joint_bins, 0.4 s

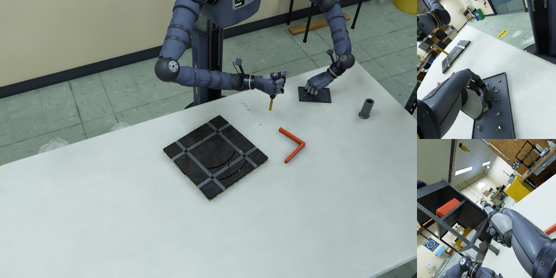R joints 56 55 -105 116 99 52 44, 476 -70 262, 27 96 12, 95 -28 15, 0, tips 66 95 80, 22 37 71, 5 32 63, -11 30 62, -29 43 73. L joints 48 37 -71 73 -74 69 85, 466 152 10, -4 -9 -100, 39 91 -10, 0, tips 18 -40 106, 19 -53 108, 7 -43 67, -10 -41 60, -21 -40 55. Torso joints 738. Base. Camera 1246 -1119 1369, -49 41 -77, 64 77 0

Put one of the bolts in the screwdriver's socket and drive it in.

128 126 129 126 130 128 129 0 128 128 128 128 128 128 128 128 128 128 128 128 128 128 128 123 134 134 135 133 126 110 1 128 128 128 128 128 128 128 128 128 128 128 128 128 128 128 128 128 128 128
